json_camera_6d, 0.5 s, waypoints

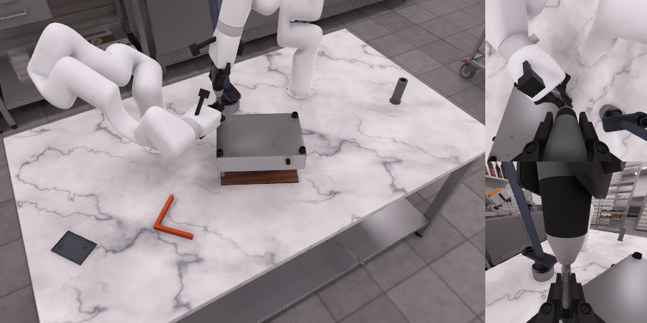R -86 -181 1271, 49 -52 70, 87 37 -33, 10. L -80 -272 1184, -27 71 65, -36 -70 61, 36. Camera 1049, 0 -66 -75
{"right": {"position": [-0.086, -0.181, 1.271], "rotation": [0.088, -0.767, -0.635, 0.869, 0.371, -0.327], "gripper": 0.010}, "left": {"position": [-0.080, -0.272, 1.184], "rotation": [-0.891, 0.070, -0.449, -0.364, -0.700, 0.614], "gripper": 0.036}}

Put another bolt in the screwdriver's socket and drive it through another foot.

{"right": {"position": [-0.085, -0.181, 1.270], "rotation": [0.077, -0.772, -0.631, 0.897, 0.330, -0.294], "gripper": 0.000}, "left": {"position": [-0.079, -0.273, 1.183], "rotation": [-0.893, 0.074, -0.444, -0.365, -0.697, 0.618], "gripper": 0.026}}
